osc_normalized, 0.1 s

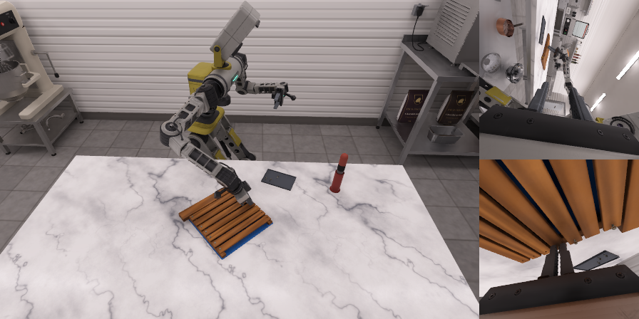R 357 -536 41, 37 31 -88, -64 77 0, 6. L 309 142 140, 0 -100 1, 0 1 100, 40. Base. Camera 585 -1324 987, -25 72 -65, 95 31 -1

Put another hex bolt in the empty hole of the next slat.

[-0.003, -0.003, -0.004, 0.000, 0.000, 0.000, 0.99, 0.000, 0.000, 0.000, 0.000, 0.000, 0.000, 0.27, 0.000, 0.000, 0.000]
